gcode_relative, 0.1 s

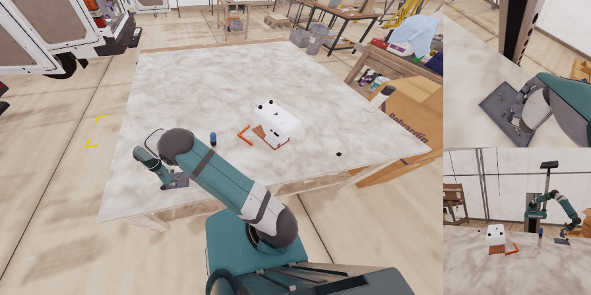R 405 353 48, 36 -25 -90, -93 -19 -32, 2, tips 18 34 106, 18 60 108, 6 43 74. Base. Camera 12 161 801, 59 -10 -80, -17 -99 0

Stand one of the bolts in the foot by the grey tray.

G91 G1 X-2.0 Y2.2 Z-3.0 A0.2 B4.3 C5.8 S3.1
